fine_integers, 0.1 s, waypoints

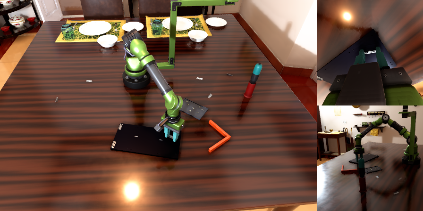R 468 156 23, 1 0 -100, 64 77 0, 35. Camera 1111 41 865, -71 6 -70, 9 100 0
46836,15598,2256,10681,29484,-10,3475

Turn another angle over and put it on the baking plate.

46500,15364,3816,10540,29531,-3,2161
